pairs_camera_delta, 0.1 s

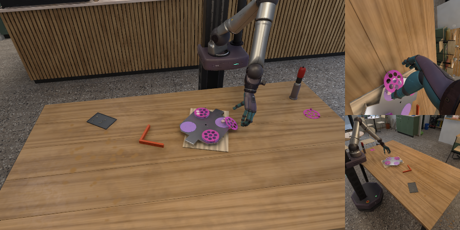R 352 5 1242, -48 60 63, 37 80 -47, 93, tips 15 -7 124, 21 101 126, 4 101 125, -12 101 121, -27 99 105. Base. Camera 877, -4 -78 -62

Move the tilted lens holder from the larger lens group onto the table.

position x=-6 y=+6 z=+6 rotation rx=-1.0 ry=+1.3 rz=+1.3 grip=+1 thumb thumb_x=+0 thumb_y=-1 thumb_z=+0 middle middle_x=+0 middle_y=+0 middle_z=+0 ring ring_x=+0 ring_y=+0 ring_z=+0 little little_x=+0 little_y=+2 little_z=-1 | base forward=+0 left=+0 turn_left=+0.0
